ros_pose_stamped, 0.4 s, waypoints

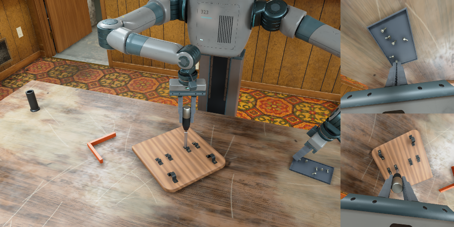R 566 -6 170, 0 -1 -100, 33 -95 1, 31. L 471 432 19, -19 -37 -91, 90 -44 0, 3. Base. Camera 1486 259 857, -77 -28 -57, -33 94 -1
right_pose: {position: {x: 0.5662, y: -0.0060, z: 0.1695}, orientation: {x: 0.986, y: 0.165, z: -0.003, w: 0.005}}
right_gripper: {position: 0.0314}
left_pose: {position: {x: 0.4712, y: 0.4323, z: 0.0189}, orientation: {x: 0.830, y: 0.516, z: -0.180, w: 0.110}}
left_gripper: {position: 0.0027}
base: {forward: 0.0000, left: 0.0000, turn_left: 0.000}

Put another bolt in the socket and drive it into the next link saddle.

right_pose: {position: {x: 0.5663, y: -0.0052, z: 0.1636}, orientation: {x: 0.986, y: 0.165, z: -0.003, w: 0.003}}
right_gripper: {position: 0.0220}
left_pose: {position: {x: 0.4700, y: 0.4321, z: 0.0337}, orientation: {x: 0.830, y: 0.516, z: -0.180, w: 0.110}}
left_gripper: {position: 0.0004}
